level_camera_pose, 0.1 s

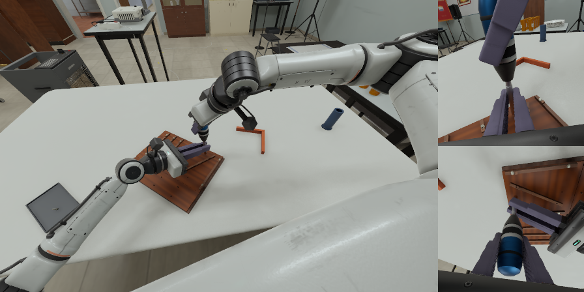R -63 336 365, -39 83 39, -71 0 -71, 37. L -53 430 358, 72 34 61, 64 1 -77, 10. Base. Head -20 50. Camera 495, 0 77 64, 100 0 0
R484584341461583539429500429037 L487608339572534561564501423010 B500500500 E500500

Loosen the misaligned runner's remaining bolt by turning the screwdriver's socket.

R485584341468583544420500440027 L487608339572534560564501423000
